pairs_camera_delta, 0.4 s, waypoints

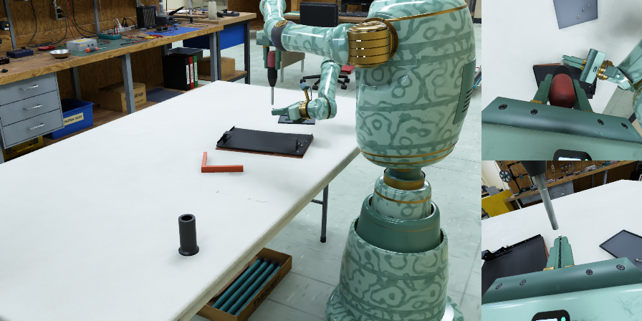R 131 -182 1916, -78 0 62, 59 -32 74, 2. L 115 -345 1852, 2 92 38, 81 21 -55, 36. Base. Camera 648, -2 -92 -38

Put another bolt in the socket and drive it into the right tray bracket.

R: position x=+0 y=-1 z=-1 grip=-2 | L: position x=+3 y=+13 z=+7 rotation rx=+0.0 ry=+0.0 rz=-0.1 grip=-10
